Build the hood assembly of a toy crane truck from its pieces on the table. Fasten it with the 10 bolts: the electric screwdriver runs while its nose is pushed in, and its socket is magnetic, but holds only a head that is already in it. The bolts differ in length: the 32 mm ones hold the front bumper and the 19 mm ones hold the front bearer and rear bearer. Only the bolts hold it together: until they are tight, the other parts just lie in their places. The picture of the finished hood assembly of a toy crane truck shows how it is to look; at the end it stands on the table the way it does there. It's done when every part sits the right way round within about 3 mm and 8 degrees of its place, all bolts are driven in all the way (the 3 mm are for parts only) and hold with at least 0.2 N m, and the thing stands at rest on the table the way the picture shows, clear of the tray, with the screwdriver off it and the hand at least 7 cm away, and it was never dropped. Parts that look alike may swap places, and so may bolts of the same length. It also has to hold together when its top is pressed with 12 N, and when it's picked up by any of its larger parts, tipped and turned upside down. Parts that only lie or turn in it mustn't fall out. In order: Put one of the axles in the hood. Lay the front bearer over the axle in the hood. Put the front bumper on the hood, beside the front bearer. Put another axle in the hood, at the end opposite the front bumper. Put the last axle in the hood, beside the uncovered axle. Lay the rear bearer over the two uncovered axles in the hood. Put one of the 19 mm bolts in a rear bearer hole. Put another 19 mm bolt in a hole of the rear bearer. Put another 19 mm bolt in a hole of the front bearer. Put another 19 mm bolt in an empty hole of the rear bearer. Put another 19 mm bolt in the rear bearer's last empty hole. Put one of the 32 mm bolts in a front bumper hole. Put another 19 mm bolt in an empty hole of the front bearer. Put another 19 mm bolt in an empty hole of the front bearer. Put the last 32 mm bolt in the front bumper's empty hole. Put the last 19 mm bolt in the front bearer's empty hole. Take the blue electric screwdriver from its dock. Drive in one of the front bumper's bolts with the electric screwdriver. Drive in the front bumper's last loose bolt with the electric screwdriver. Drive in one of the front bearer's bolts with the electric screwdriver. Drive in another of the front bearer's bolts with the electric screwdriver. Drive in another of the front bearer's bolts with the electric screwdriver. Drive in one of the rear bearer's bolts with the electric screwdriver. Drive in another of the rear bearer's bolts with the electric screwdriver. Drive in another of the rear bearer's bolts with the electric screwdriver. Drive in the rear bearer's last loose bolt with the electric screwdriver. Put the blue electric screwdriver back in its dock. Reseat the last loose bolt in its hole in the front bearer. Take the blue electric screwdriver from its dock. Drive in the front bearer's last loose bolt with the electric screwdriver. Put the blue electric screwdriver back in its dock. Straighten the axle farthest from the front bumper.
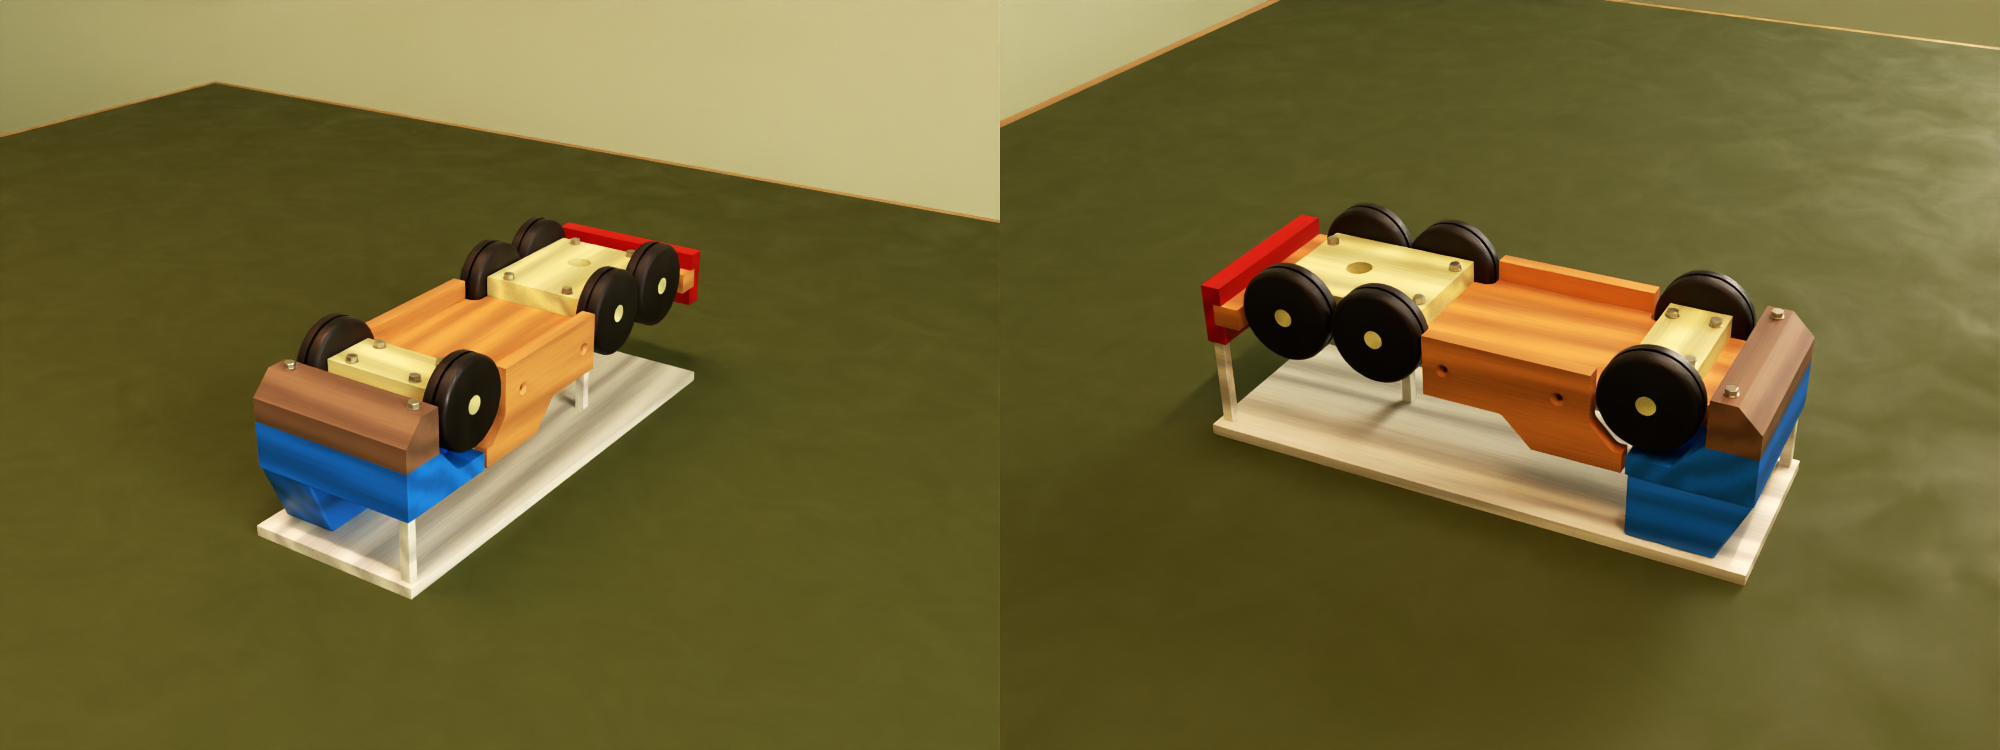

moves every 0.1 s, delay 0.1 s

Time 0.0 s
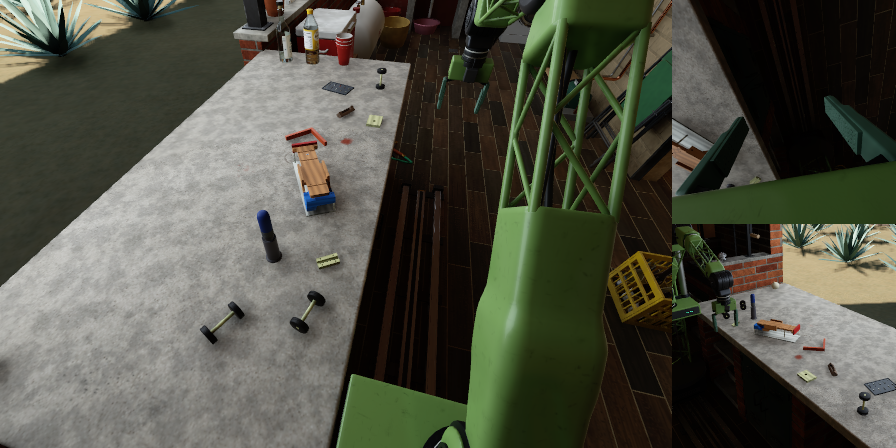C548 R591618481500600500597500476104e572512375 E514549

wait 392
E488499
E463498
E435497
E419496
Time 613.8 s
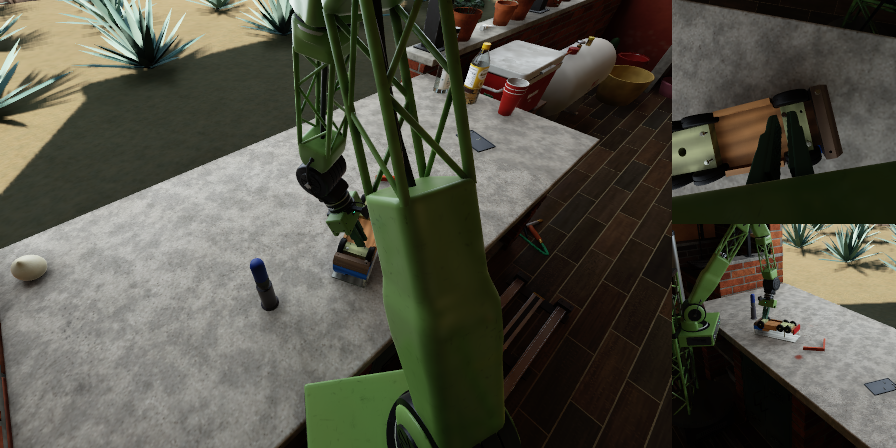C547 R514654377544589484465500406010e501487357 E492548

R500481500
R500486500499500499500
R500492500
hold
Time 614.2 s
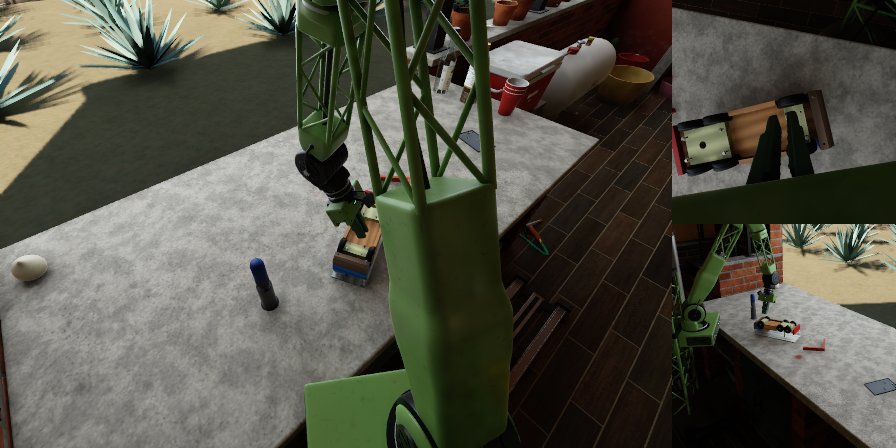C547 R514648377544588484465500406010e503483351 E492548

hold
hold
hold
hold
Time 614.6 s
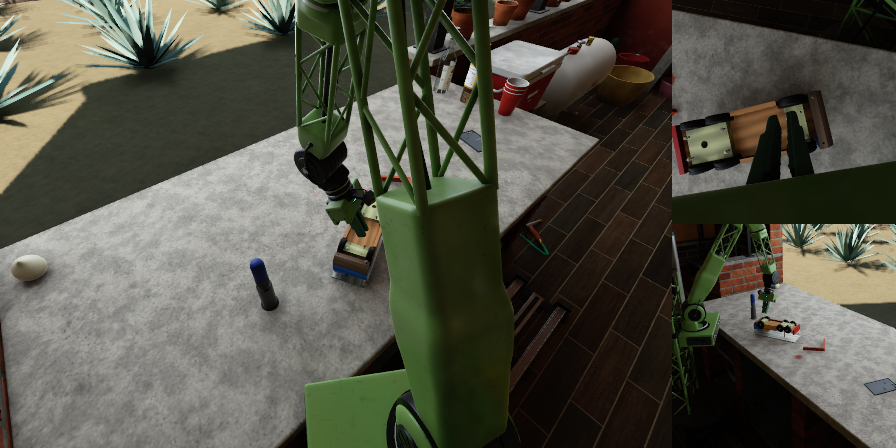C547 R514648377544588484465500406010e503483351 E492548

B501498498
B505492490
B511482479
B517473468
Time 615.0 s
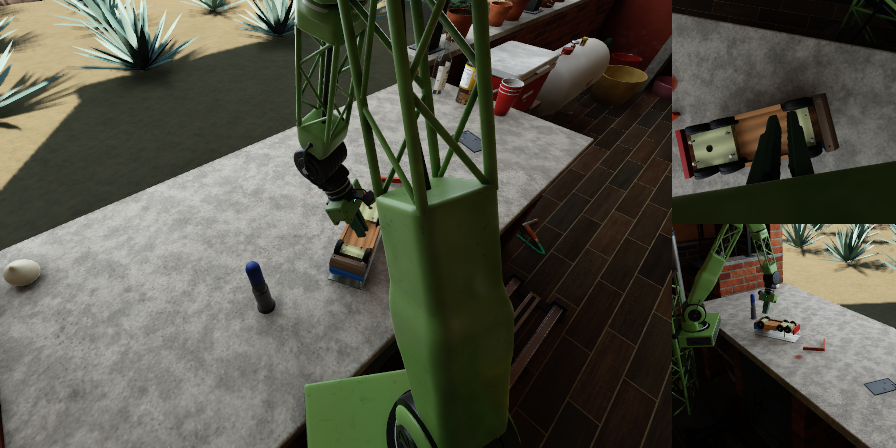C547 R515648377544588484465500406010e503483351 E492548

R501500500 B524465458
B530459449
B535454442
B540452438
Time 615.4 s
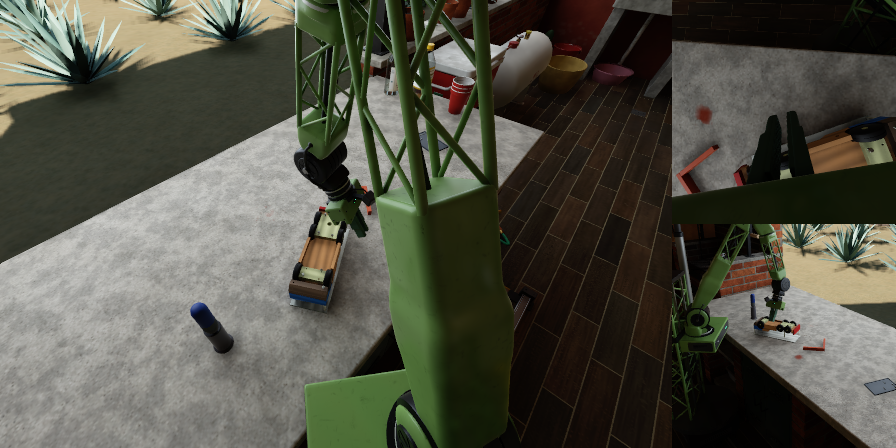C547 R514648377544588484465500406010e499483348 E492548

B544453436
B546455436
B546460439
B544465443
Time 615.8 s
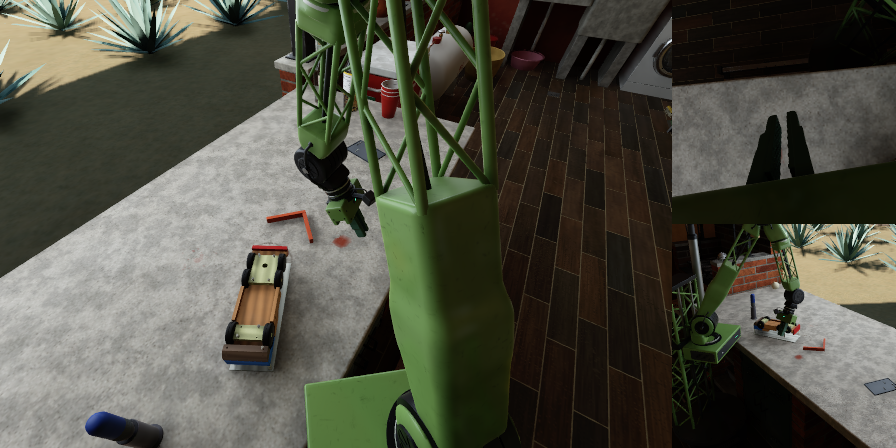C547 R515648377544588483465500406010e500483347 E492548

B540470449
B535477458
B527484468
B517490479
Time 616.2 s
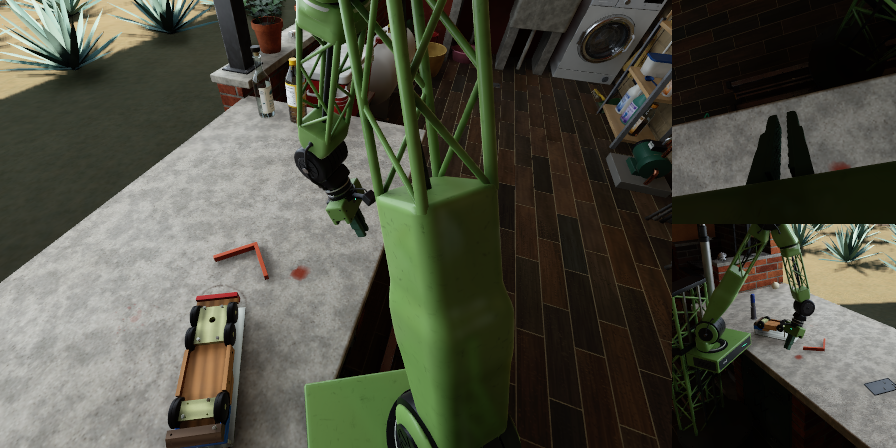C547 R514648377544588483465500406010e503483351 E492548

B508496490
hold
hold
hold
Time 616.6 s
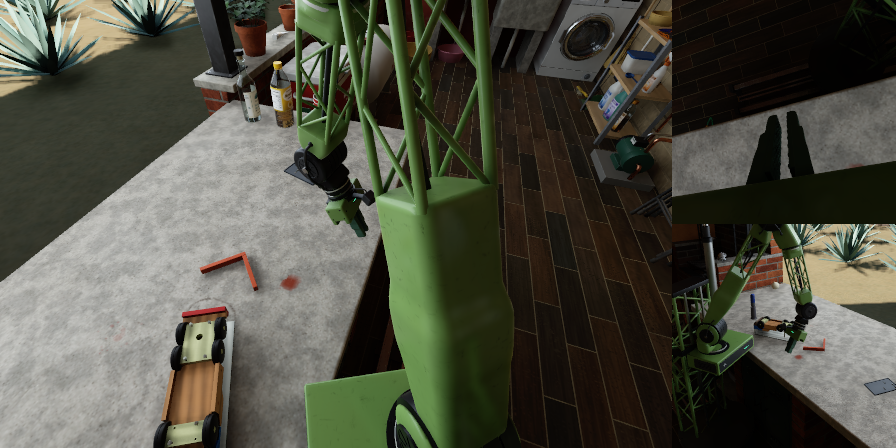C547 R514648377544588483465500406010e503483351 E492548

hold
hold
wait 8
R500500501
R499501505502498501500
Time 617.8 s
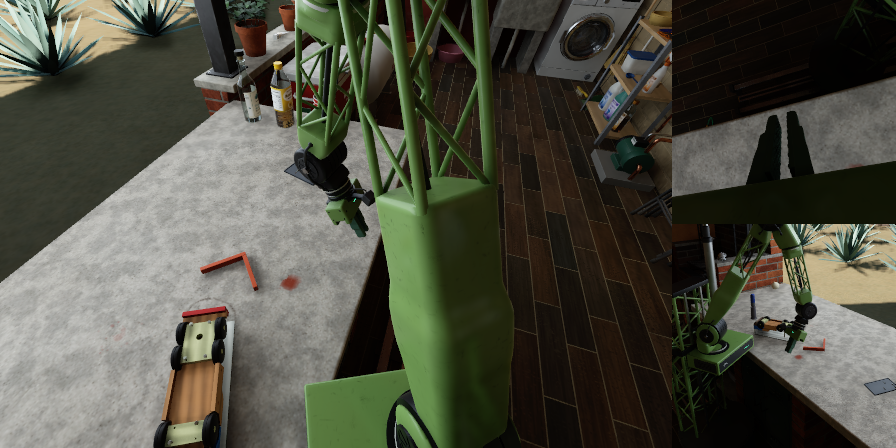C547 R514648378544588484466500406010e503483351 E492548

R497503510504496503500
R493505519507494506500
R490506530511491509500
R486507542514488513500
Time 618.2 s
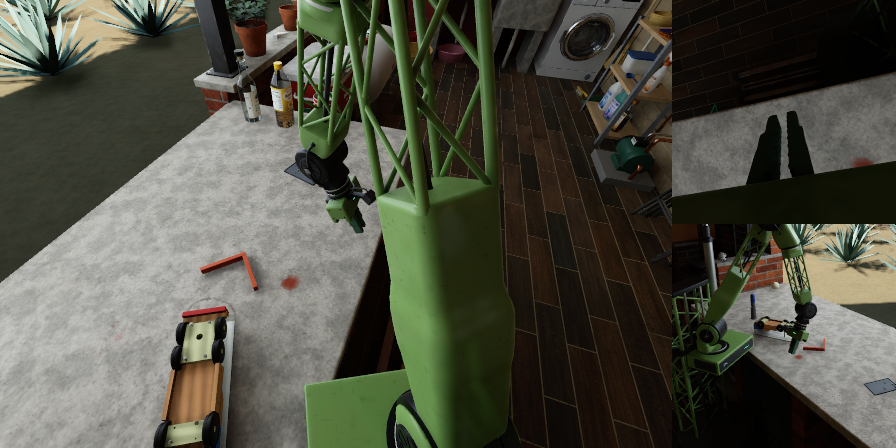C547 R511650388535594500476509403010e504483351 E492548

R483507550516487518500
R480506554516493522500
R479504552514500525500
R482502542510503522500
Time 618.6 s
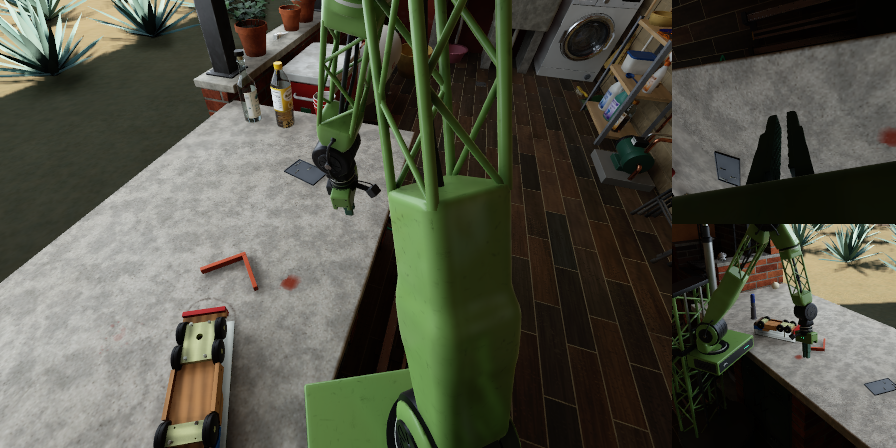C547 R503652408507598520479522405010e512483355 E492548

R487500531507504517500
R489498526506505514500
R491499527505506514500
R486499535505504518500
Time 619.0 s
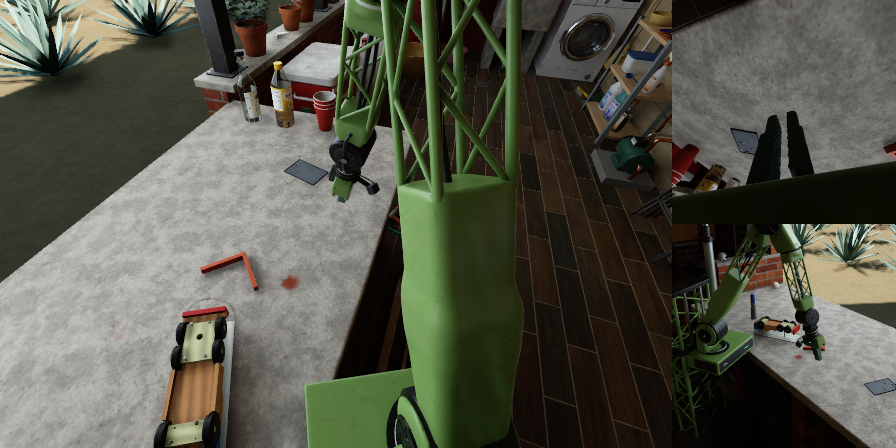C547 R497653422484594530465523409010e517485360 E492548

R481498546506501523500
R479497552507495525500
R479497553507488525500
R478498551506482524500
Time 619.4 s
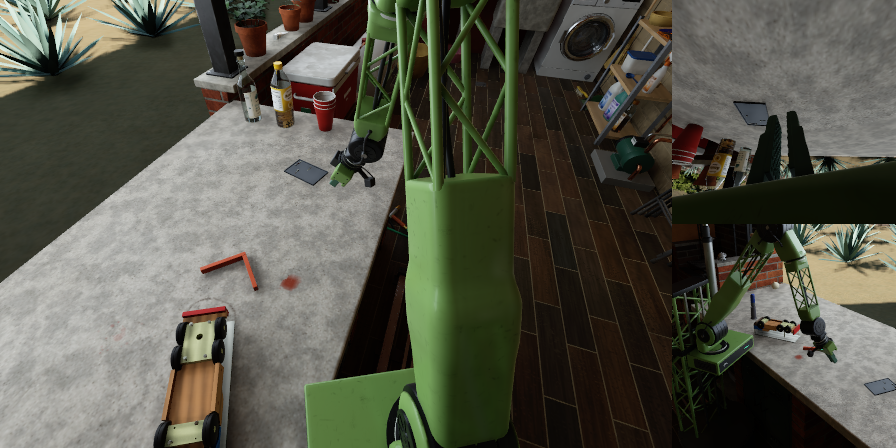C547 R488651441454582534466519408010e525494374 E492548

R478498549504479524500
R479499547502477522500
R481500545501474520500
R483502542500472517500
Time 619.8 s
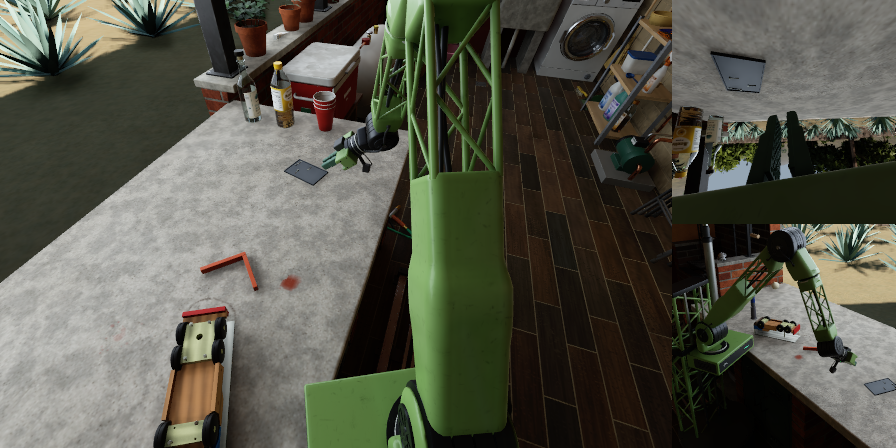C547 R478651463420559509499515401010e532512395 E492548

R485504540499471513500
R487507537499471509500
R489509534499472505500
R491512532498473502500
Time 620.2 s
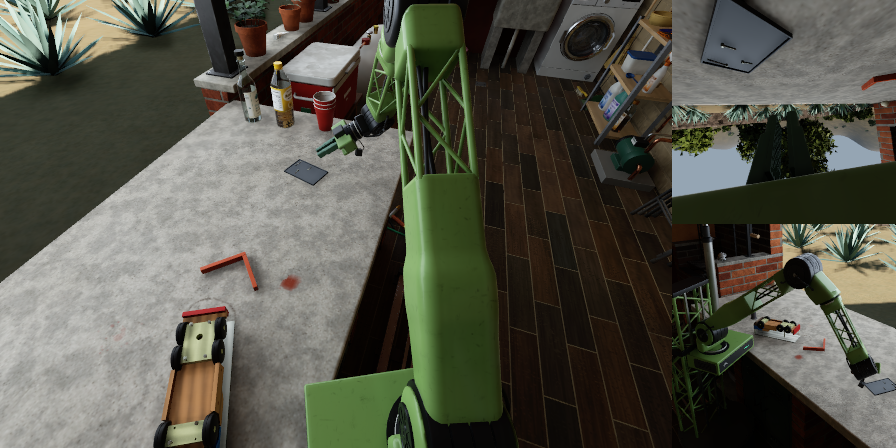C547 R472654479418550472540514409010e531536414 E492548

R492516529498475499500
R494520528498476496500
R495524527499478494500
R495531526499481493500
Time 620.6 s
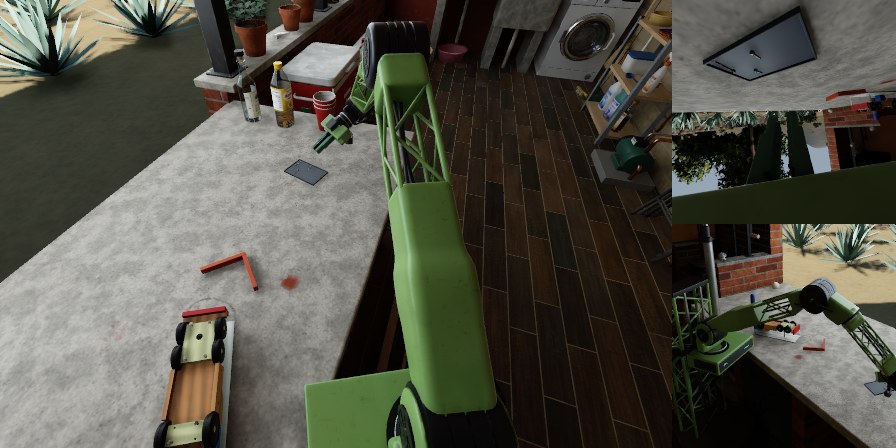C547 R471661489434554447567508426010e523562428 E492548

R497533520498485493500
R498532513498491495500
R499526507499496497500
R499518503499498499500
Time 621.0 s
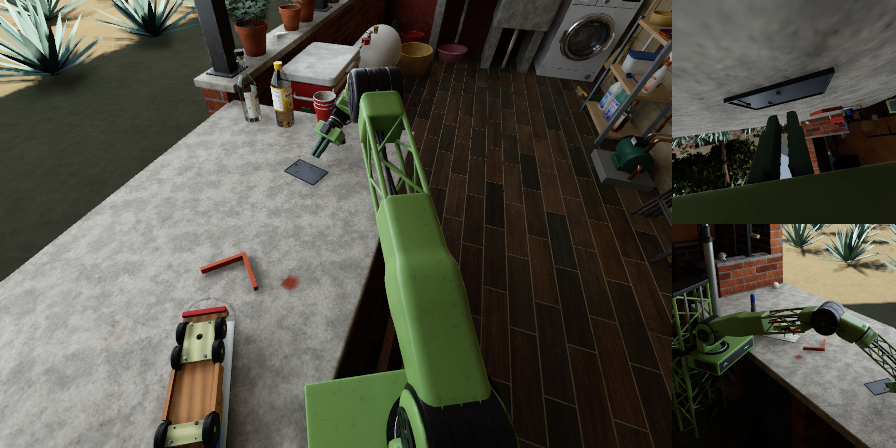C547 R470675495448557436578500437010e517583435 E492548

R499510501
hold
hold
hold
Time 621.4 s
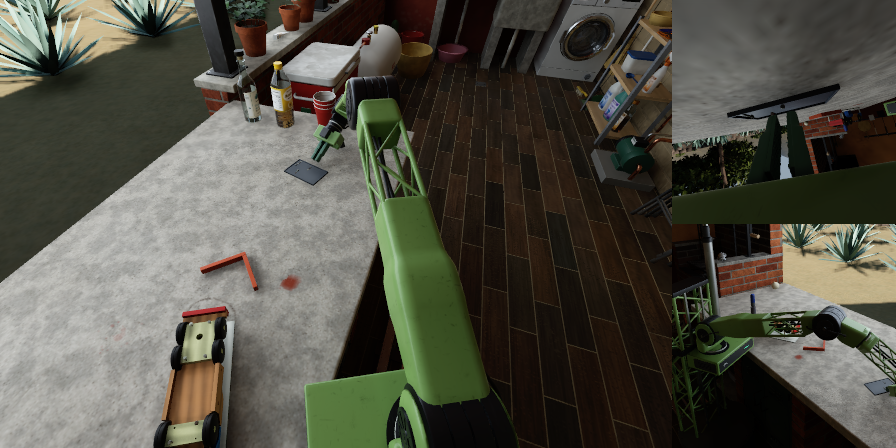C547 R470677496449557436578500438010e517586436 E492548

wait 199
R499501499
R497501497
R493502493
R490504489500501500500
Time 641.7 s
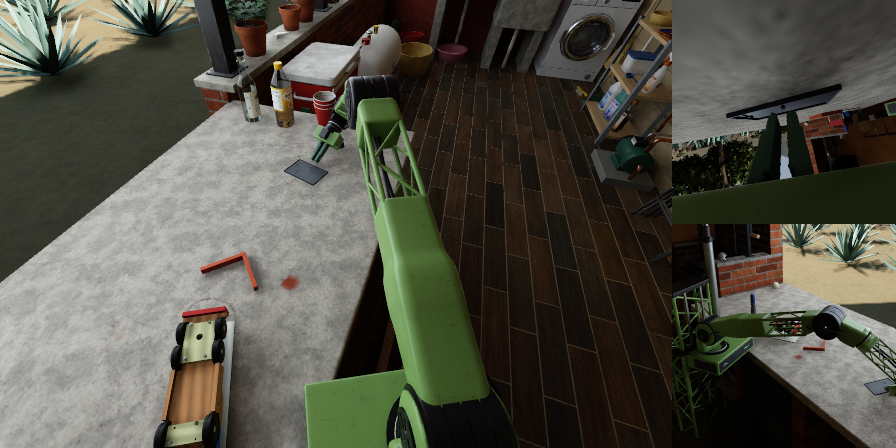C547 R468678494448557436578500438010e516584435 E492548

R489504488
R491503490500501500500
R495504494
R499506497
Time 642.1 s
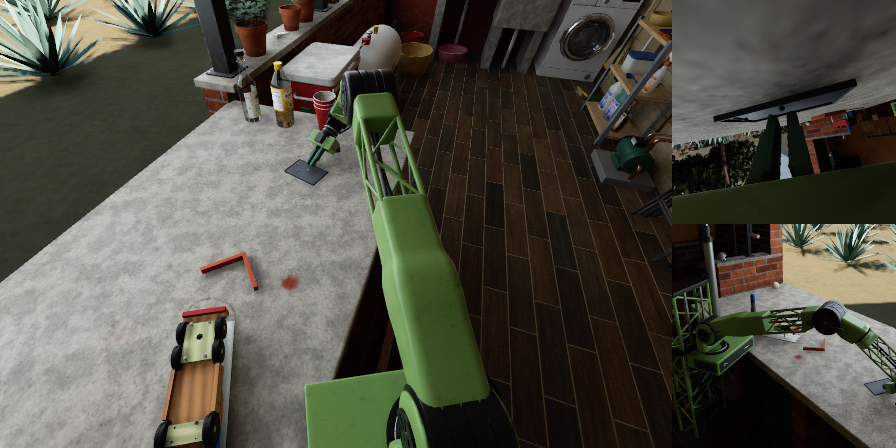C547 R464679490448557436577500436010e514581434 E492548

R500506499
R500505500
hold
R500502500500500500495
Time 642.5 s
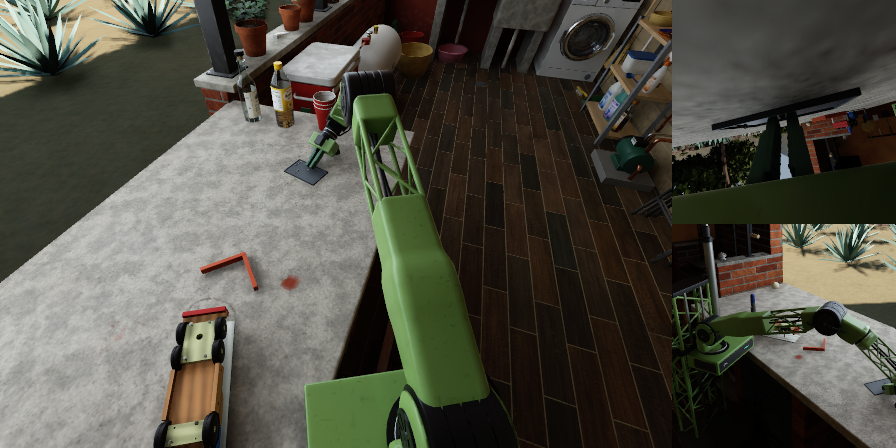C547 R464681490447557436577500436010e513582434 E492548

R500502500500500500495
hold
hold
hold
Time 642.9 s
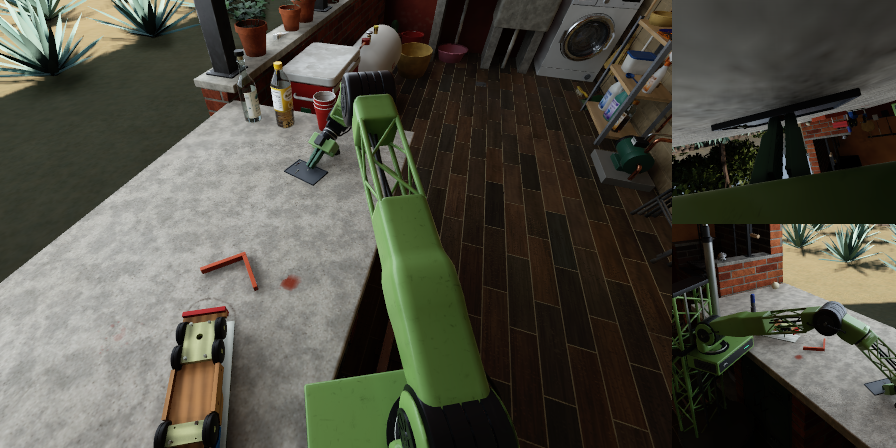C547 R464681490448556436577500437006e513582434 E492548

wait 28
R500501501
R500498501
R500493500
R500484500
R499477500
R500473498501501500500
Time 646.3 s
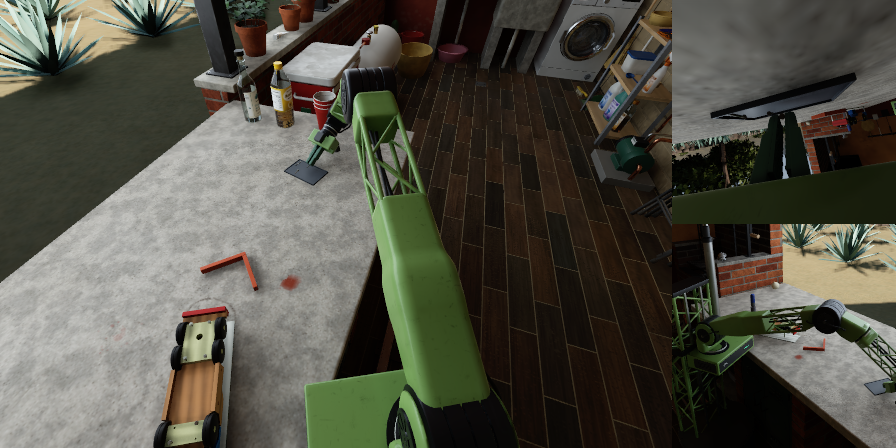C547 R464674489447557437577500436006e514578433 E492548

R501471496502503501500
R502467490503508504500
R502463484503514507500
R504465477503519507500
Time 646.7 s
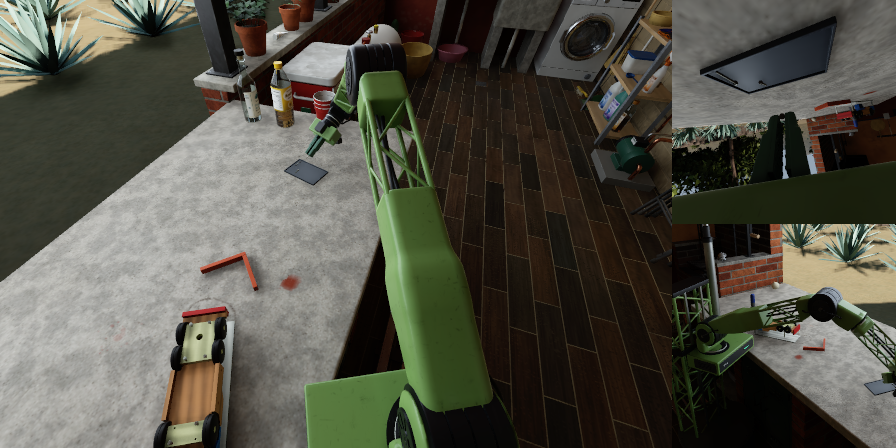C547 R465661485437555446569507428006e518559426 E492548

R505473474502522506500
R507479472502524505500
R509483470503526503500
R511487468503527499500
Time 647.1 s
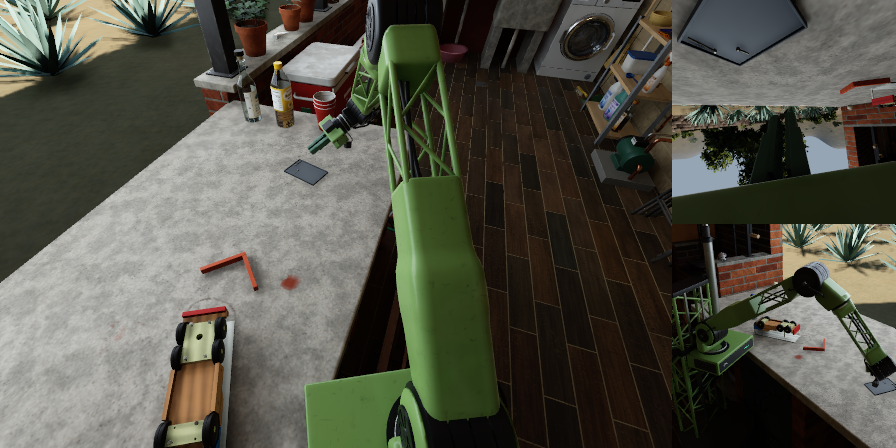C547 R468650471417552479532515407006e527533412 E492548

R514490466502529495500
R515494463502529491500
R517497459502528487500
R519499456501527484500
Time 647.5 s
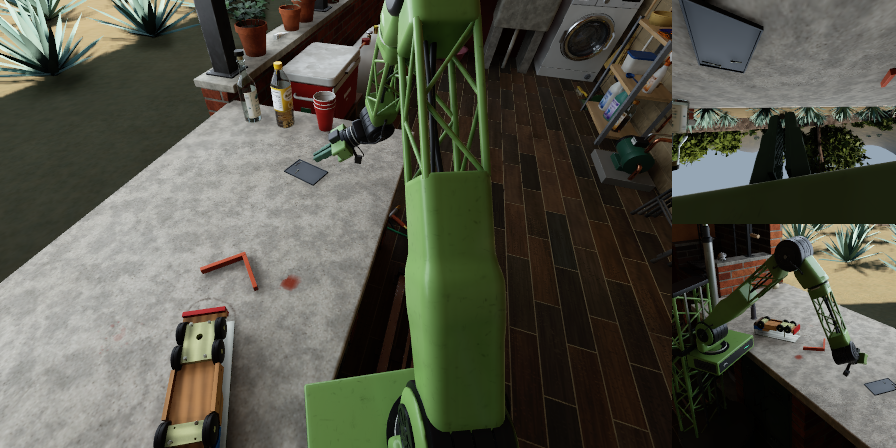C547 R474648457422561513496516401006e529509392 E492548

R522500454499525481500
R523501453498523479500
R523501452496520477500
R523502451495516475500
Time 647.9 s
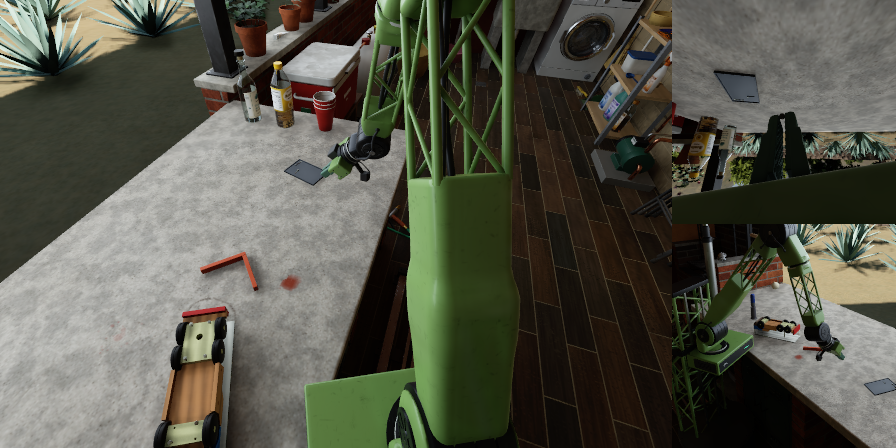C547 R485648437452581534467520408006e523491370 E492548

R522501450495507474500
R521501448494499472500
R521500451494494472500
R519499453493492473500
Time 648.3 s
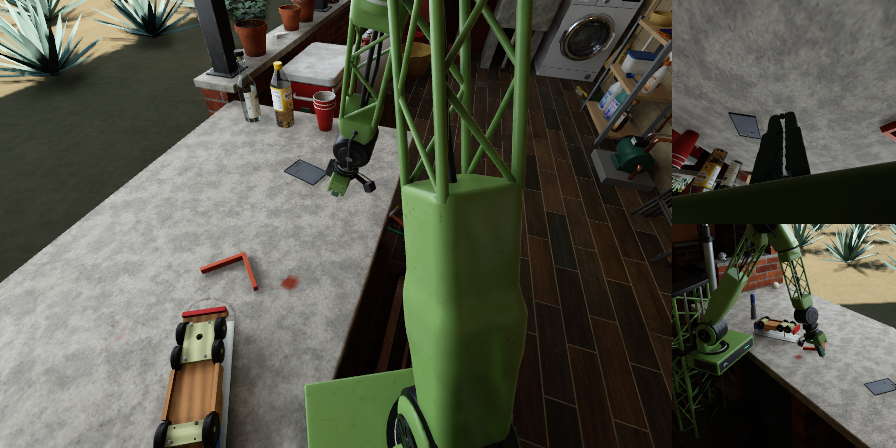C547 R497648411493596527477525406006e515481353 E492548

R521499451491494473500
R521498448488499474500
R521496448485506476500
R519494449484512479500
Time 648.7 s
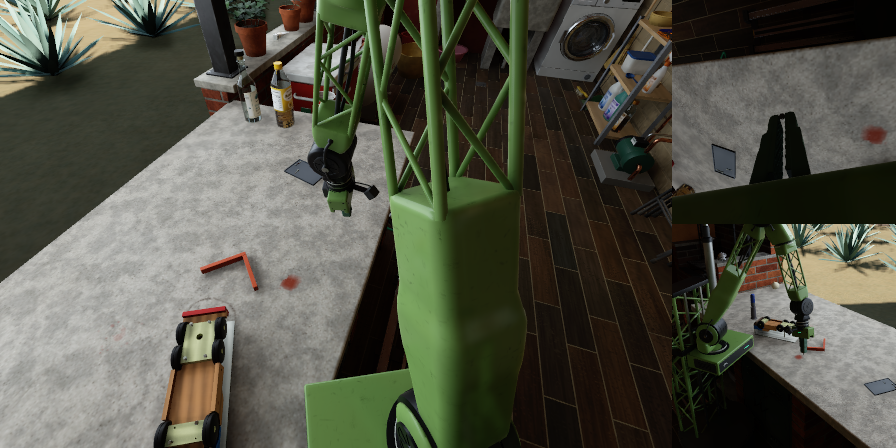C547 R507647388529595509481514403006e507479344 E492548

R515493454484513484500
R511493464486512488500
R507495477490510492500
R502497488493506495500
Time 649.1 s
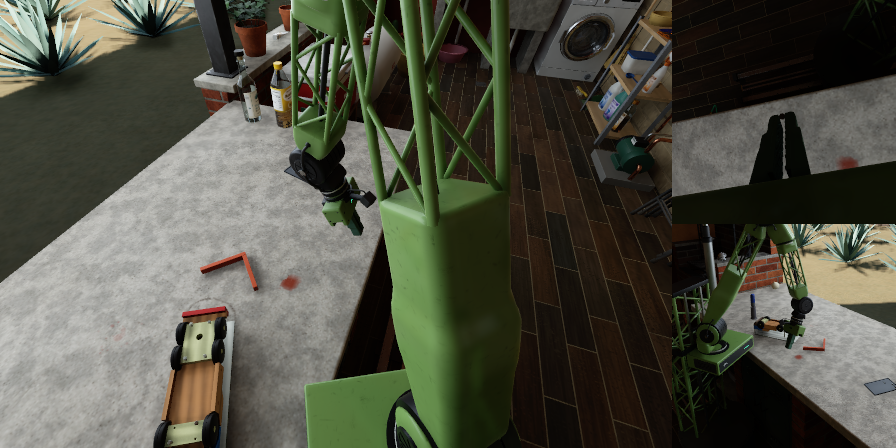C547 R512644373543589486467502406006e503479344 E492548

R501499496496503498500
R499500500
hold
hold
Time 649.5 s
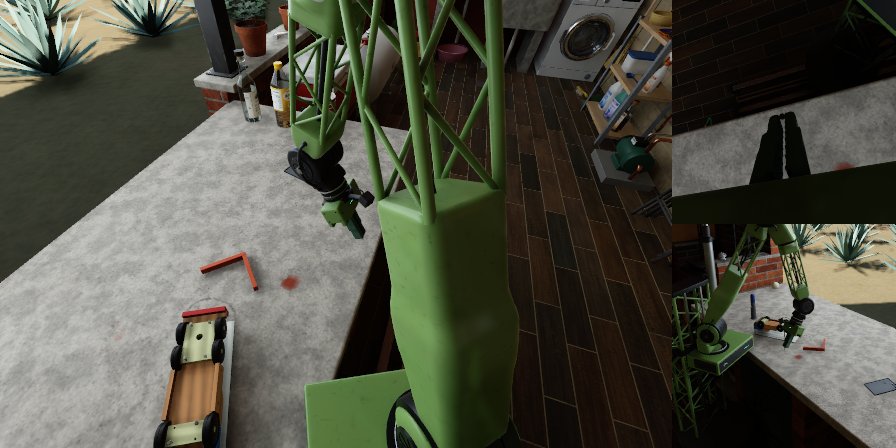C547 R512643372544588483465500406006e503480345 E492548

hold
hold
B496502505
B488506514
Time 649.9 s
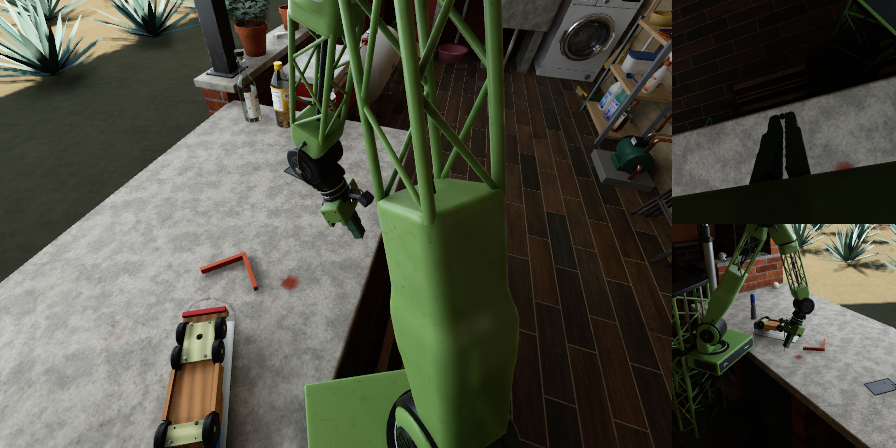C547 R512644372544588483465500406006e503480344 E492548

B477512526
B467518537
B459523547
B454528554
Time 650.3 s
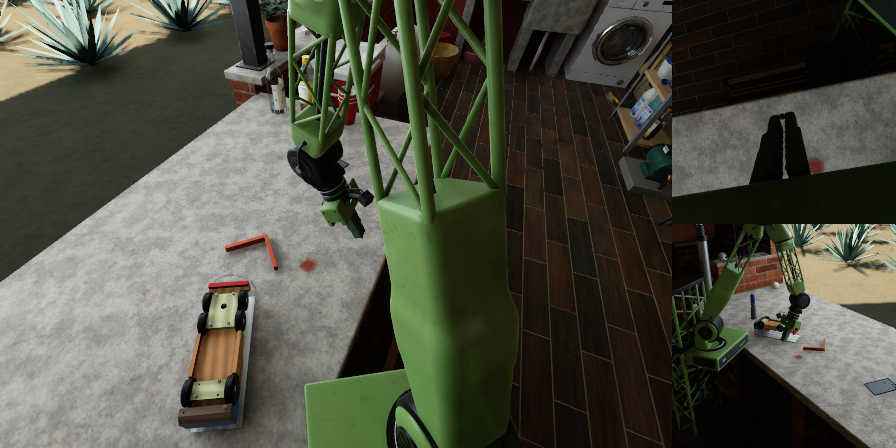C547 R512643372544588483465500406006e503480345 E492548

B451533559
B449537563
B449541565
B452543564
